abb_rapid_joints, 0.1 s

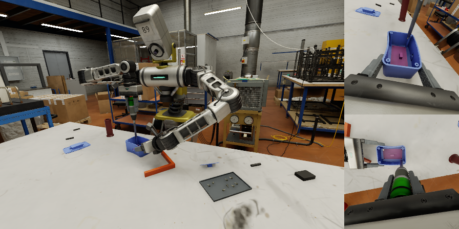R joints 93 25 -80 121 -82 98 -84, 315 -46 212, 1 0 -100, 1 -100 0, 35. L joints 69 43 -105 92 -28 49 -106, 357 38 42, -32 -85 -42, -94 35 0, 81. Torso joints 363. Base. Camera 934 492 406, -86 -44 -28, -44 90 -5
T_ROB_R: MoveAbsJ [93.3,25.3,-79.9,120.9,-81.7,98.3,-84.3], vmax, fine, tool0;
T_ROB_R: g_MoveTo 34.6;
T_ROB_L: MoveAbsJ [69.2,43.1,-104.9,91.9,-28.2,48.9,-105.8], vmax, fine, tool0;
T_ROB_L: g_MoveTo 80.9;
Set_torso [363.5];
Set_base [0.0,0.0,0.0];

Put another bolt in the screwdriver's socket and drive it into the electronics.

T_ROB_R: MoveAbsJ [91.3,25.6,-81.8,121.9,-84.6,97.0,-84.1], vmax, fine, tool0;
T_ROB_R: g_MoveTo 24.6;
T_ROB_L: MoveAbsJ [68.9,42.9,-104.9,91.6,-28.3,48.8,-105.9], vmax, fine, tool0;
T_ROB_L: g_MoveTo 70.9;
